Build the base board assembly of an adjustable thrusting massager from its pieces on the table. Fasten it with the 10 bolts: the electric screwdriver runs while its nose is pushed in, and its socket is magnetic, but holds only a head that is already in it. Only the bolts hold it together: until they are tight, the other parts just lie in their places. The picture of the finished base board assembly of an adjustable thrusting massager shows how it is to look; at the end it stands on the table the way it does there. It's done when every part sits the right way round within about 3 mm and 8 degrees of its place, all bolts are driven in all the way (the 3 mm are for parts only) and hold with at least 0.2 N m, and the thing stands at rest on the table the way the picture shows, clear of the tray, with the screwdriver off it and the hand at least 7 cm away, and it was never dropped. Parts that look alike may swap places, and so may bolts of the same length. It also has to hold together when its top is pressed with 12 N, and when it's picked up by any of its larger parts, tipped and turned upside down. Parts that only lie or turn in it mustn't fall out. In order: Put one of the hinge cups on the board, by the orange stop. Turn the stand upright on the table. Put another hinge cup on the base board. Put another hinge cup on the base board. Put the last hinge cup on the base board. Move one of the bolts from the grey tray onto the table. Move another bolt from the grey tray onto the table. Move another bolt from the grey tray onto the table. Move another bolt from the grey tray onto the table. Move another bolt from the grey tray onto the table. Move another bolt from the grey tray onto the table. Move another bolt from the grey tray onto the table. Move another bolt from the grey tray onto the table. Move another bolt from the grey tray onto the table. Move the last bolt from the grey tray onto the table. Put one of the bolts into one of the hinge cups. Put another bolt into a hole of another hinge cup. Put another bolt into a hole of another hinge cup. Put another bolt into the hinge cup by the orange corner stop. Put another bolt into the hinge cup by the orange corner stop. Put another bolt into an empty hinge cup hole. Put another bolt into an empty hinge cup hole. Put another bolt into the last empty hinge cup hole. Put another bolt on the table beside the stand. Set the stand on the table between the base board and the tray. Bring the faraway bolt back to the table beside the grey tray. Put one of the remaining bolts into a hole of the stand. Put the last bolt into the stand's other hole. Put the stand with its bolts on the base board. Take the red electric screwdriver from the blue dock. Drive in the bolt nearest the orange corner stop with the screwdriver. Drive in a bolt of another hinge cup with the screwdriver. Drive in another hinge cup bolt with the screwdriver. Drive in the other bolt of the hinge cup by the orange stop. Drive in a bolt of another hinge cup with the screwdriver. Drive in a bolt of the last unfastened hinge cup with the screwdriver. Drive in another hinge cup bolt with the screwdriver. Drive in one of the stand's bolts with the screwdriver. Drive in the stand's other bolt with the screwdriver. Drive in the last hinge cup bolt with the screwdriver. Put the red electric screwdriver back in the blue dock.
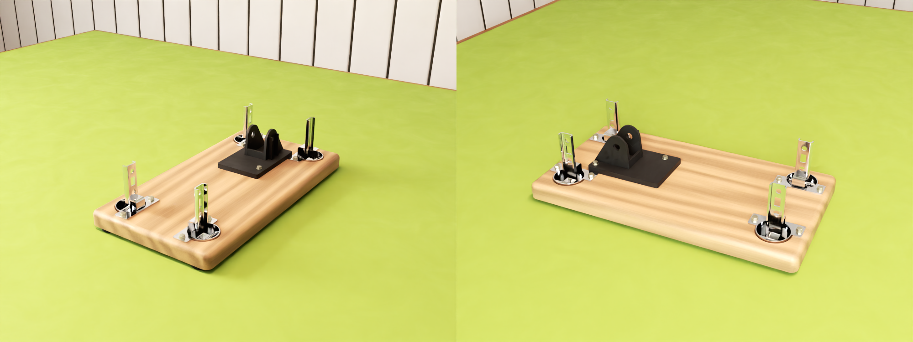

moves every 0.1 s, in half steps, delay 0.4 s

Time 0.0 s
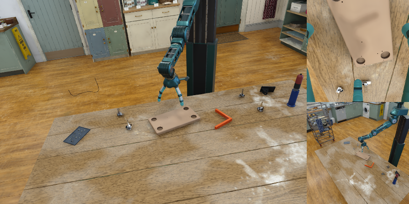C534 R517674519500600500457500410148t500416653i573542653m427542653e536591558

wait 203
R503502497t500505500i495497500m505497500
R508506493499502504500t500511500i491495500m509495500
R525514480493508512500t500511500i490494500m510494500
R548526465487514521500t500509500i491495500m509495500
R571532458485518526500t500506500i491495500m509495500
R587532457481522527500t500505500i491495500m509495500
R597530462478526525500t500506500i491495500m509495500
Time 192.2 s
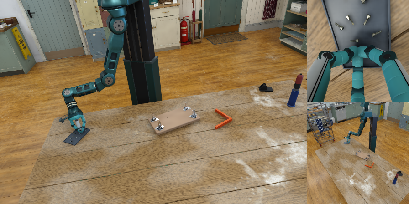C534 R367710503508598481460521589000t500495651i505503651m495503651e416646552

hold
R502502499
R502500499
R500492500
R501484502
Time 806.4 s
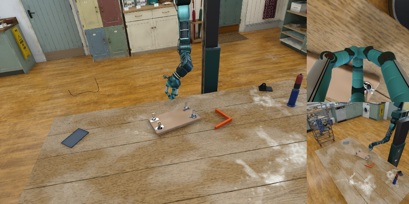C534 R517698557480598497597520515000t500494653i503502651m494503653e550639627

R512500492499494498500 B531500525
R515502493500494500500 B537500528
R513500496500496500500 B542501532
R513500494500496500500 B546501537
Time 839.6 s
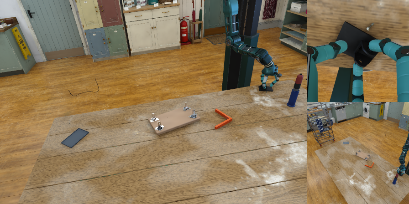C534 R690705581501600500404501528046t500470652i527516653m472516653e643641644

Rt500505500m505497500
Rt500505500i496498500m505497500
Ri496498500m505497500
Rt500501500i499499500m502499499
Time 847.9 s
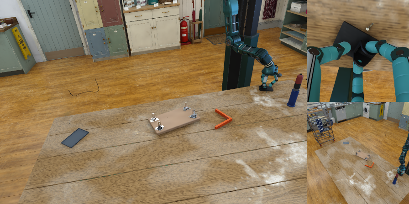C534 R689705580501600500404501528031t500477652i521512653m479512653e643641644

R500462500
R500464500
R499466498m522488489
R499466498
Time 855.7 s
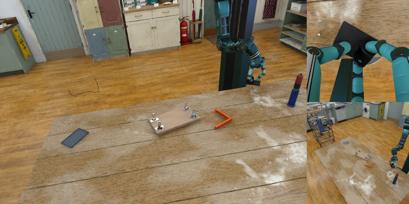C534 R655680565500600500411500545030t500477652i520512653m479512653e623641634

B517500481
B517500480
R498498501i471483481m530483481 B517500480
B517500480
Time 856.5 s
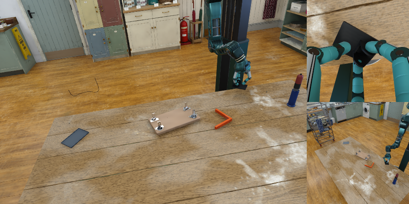C534 R630680557500600500417500555030t500477652i520512653m480512653e606641630

B517499481
Ri470483481 B516500482
R502500499 B516500484
R504500501500498500500 B516500483
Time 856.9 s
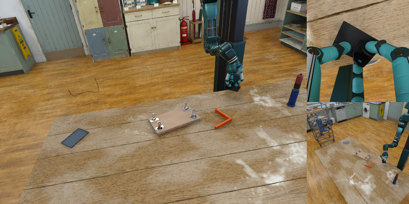C534 R617680554500600500420500560030t500477652i520512652m480512653e598641628

B515500483
B514500484
Rm530482480 B514500485
B513500485
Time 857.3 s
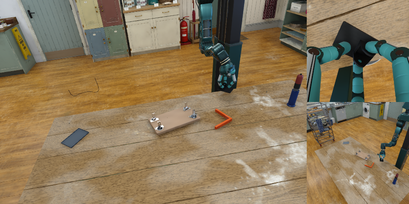C534 R605680552500600500423500564030t500477652i520512653m479512653e590641627

R502498499 B513500485
Ri470483480 B512500486
R502500501m531482480 B511500488
R504500501 B510500489
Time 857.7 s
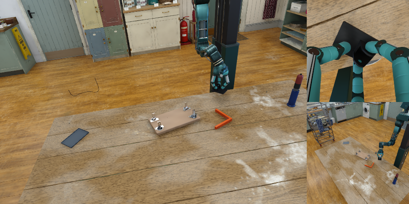C534 R595680551500600500426500567030t500477652i520512653m480512652e582641626

R504500501500498500500 B510500489
R504500499 B509500490
R502500499i470482480 B508500491
R502500499 B507500492
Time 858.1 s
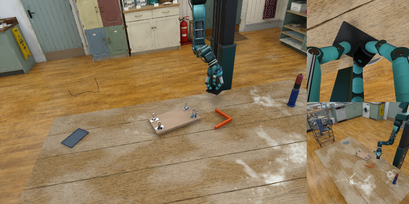C534 R586680550500600500429500570030t500477652i520512652m480512652e576641626

R504500501 B506500493
R504500501500498500500 B506500495
R504498501 B505500496
Ri469482480 B503500496
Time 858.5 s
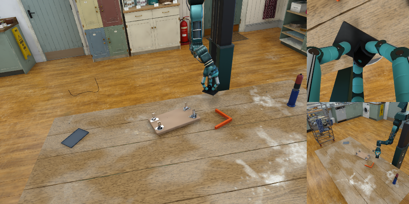C534 R580680550501600500430500572030t500477652i520512652m480512652e572640626

R502500499 B502500497
R504500499
R504500499500498500500
R504500499 B501500501
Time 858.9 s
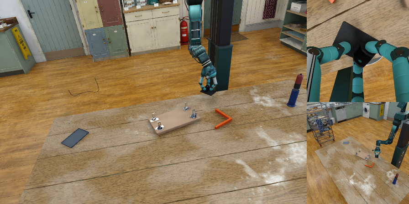C534 R577680550501600500431501572030t500477652i520512652m480512652e569640626

hold
R502500501 B502500502
Rm531482479 B502500503
R502498499i469482479 B503500503
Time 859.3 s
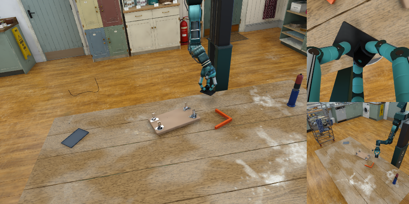C534 R577680550501600500431500572030t500477652i520512652m480512653e568640626

R502498499500498500500 B504500504
R502500499 B504500504
R502500499 B505500505
B506500506
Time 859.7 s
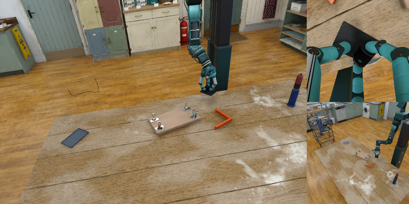C534 R577680550501600500430501572030t500477652i520512652m480512652e568640626

R502500501 B506500506
B506500506
B507500507
R502500499 B508500508
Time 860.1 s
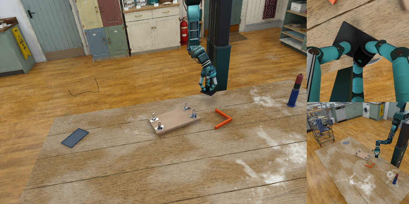C534 R577680549501600500428500570030t500477652i520512652m480512652e566640625

R502500499500498500500 B509500509
B510500509
R502500499 B510500509
B510500510
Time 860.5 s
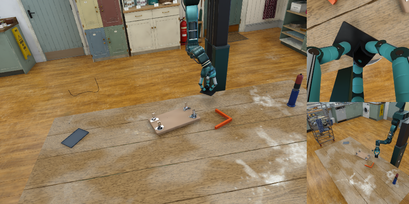C534 R577680549501600500427500568030t500477652i520512652m480512652e564640624

B510500511
R502498499 B511500511
B512500512
R500500500 B513500512
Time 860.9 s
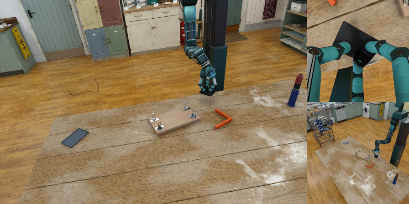C534 R576680548501600500425500566030t500477652i520512652m480512652e561640623

R501500502 B513500513
B513500513
R502500499500498500500 B514500514
R502500499 B514500514
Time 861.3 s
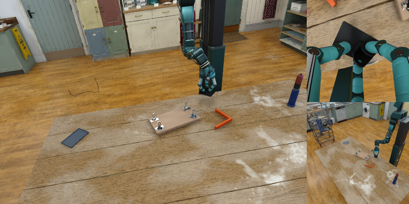C534 R575680547500600500422500563030t500477652i520512652m480512652e557640621

B514500514
R500500500 B515500515
R502500501 B515500515
B515500516
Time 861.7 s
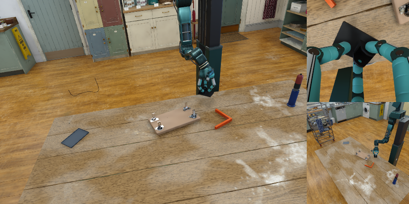C534 R573680545500600500419500559030t500477652i520512652m480512652e552640619

B516500516
B516500516
B516500516
R502500499 B517500517
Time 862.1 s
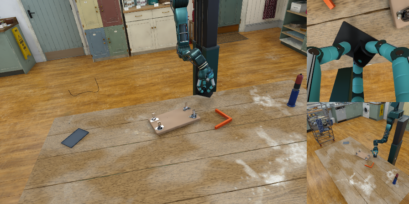C534 R571680544501600500417500555030t500477652i520512652m480512652e547640617

B517500517
B517500517
B517500517
B517500518
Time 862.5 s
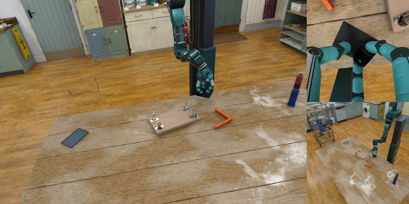C534 R570680542501600500414500551030t500477652i520512652m480512652e542640614

B517500518
B518500518
B518500518
B518500518
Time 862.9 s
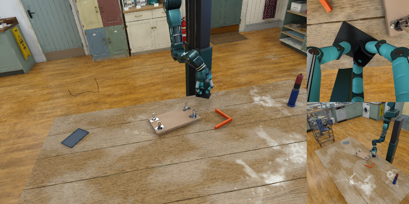C534 R568680540501600500412500547030t500477652i520512652m480512652e536640611

B517500517
B517500517
B518500518
B518500518
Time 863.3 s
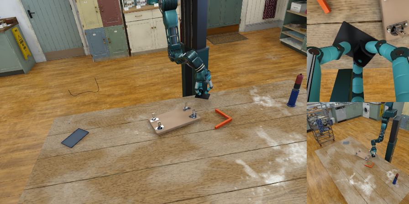C534 R566680538501600500409500542030t500477652i520512652m480512652e531640607

B517500518
B517500517
B517500517
B517500517
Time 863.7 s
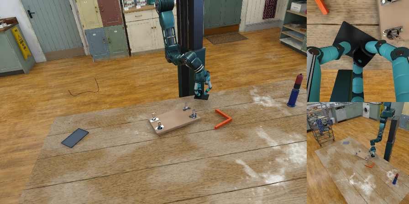C534 R564680536500600500407500537030t500477652i520512652m480512652e525640603

B517500517
B517500517
B516500517
B516500516
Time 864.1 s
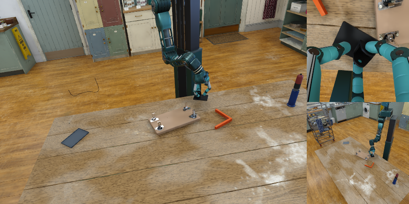C534 R562680534501600500405500532030t500477652i520512652m480512652e520640598

R500500500 B516500515
B515500515
R498498499 B515500515
B515500515
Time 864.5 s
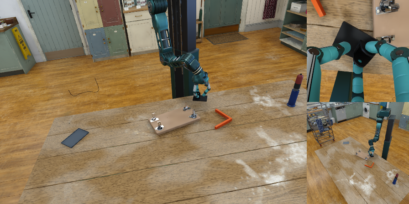C534 R561680532501600500404501527030t500477652i520512652m480512652e515640594

B515500515
B514500514
B513500513
R498500501 B513500513
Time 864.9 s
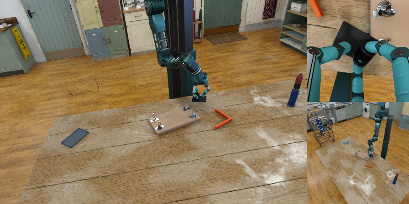C534 R559680530500600500403500523030t500477652i520512652m480512652e511640590

B513500513
R498500499 B512500512
B512500511
R499500498500502500500 B511500511
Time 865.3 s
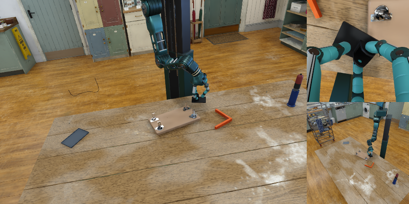C534 R558680528501600500402501519030t500477652i520512652m480512652e508640586

B511500511
B510500510
R498500501 B510500509
B509500509
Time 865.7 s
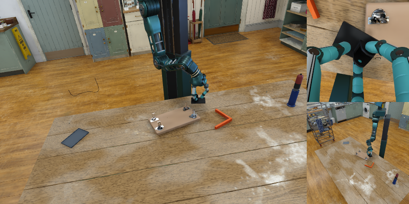C534 R557680526501600500401501516030t500477652i520512652m480512652e504640582

R498500499 B508500508
B508500508
B507500507
R498498499 B507500506
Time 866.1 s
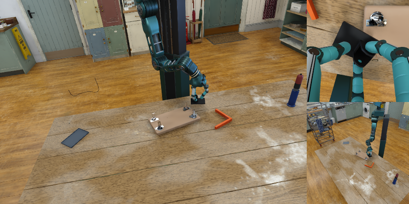C534 R556680524500600500401500513030t500477652i520512652m480512652e502640579

R498498499500502500500 B506500505
R498500499 B505500505
B504500505
B504500504
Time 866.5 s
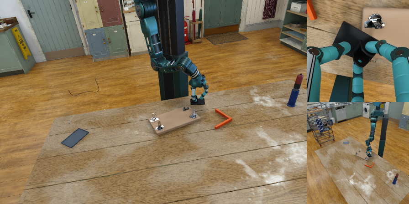C534 R555680523501600500401500511030t500477652i520512652m480512652e500640576

R500500500 B504500503
R498500499 B503500502
B502500502
hold
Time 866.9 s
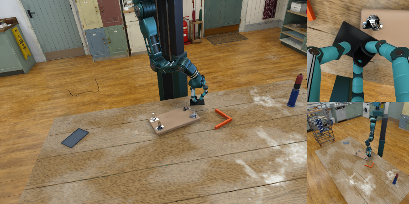C534 R555680522501600500401501510030t500477652i520512652m480512652e499640575

R498498501
R498498499500502500500
hold
hold
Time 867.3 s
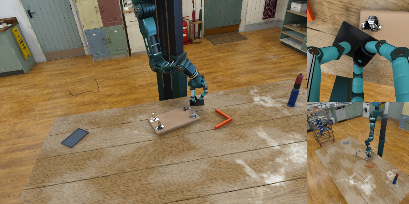C534 R554680521501600500400501509030t500477652i520512652m480512652e498640574

hold
R500500500
hold
hold
hold
